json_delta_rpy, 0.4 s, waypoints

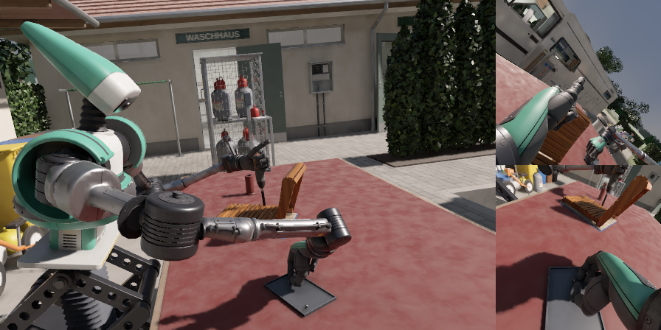R 529 -208 5, -31 2 -95, 6 100 0, 0, tips 18 36 106, 19 58 108, 6 44 74, -10 40 66, -21 39 59. L 542 204 226, -1 -100 3, -98 1 -17, 0, tips 65 -95 79, 22 -34 68, 5 -39 74, -11 -35 73, -28 -42 74. Base. Camera 361 -936 481, 11 97 -22, 99 -14 -9

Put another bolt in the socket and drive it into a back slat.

{"right": {"position": {"x": 0.4, "y": -0.1, "z": -0.3}, "thumb": {"thumb_x": 0.1, "thumb_y": 0.7, "thumb_z": 0.0}, "index": {"index_x": 0.0, "index_y": -0.9, "index_z": 0.0}, "middle": {"middle_x": -0.3, "middle_y": 0.2, "middle_z": -0.1}, "ring": {"ring_x": -0.1, "ring_y": 0.5, "ring_z": -0.5}, "little": {"little_x": 0.2, "little_y": 0.0, "little_z": 0.1}}, "left": {"position": {"x": 0.4, "y": -1.1, "z": -1.8}, "rotation": {"roll": 0.0, "pitch": 0.1, "yaw": -0.2}, "thumb": {"thumb_x": -0.5, "thumb_y": -0.7, "thumb_z": -0.2}, "index": {"index_x": -0.2, "index_y": -1.8, "index_z": -4.0}, "middle": {"middle_x": 0.0, "middle_y": -0.8, "middle_z": -4.5}, "ring": {"ring_x": -0.4, "ring_y": -1.3, "ring_z": -4.1}, "little": {"little_x": 0.1, "little_y": 0.4, "little_z": -1.8}}}
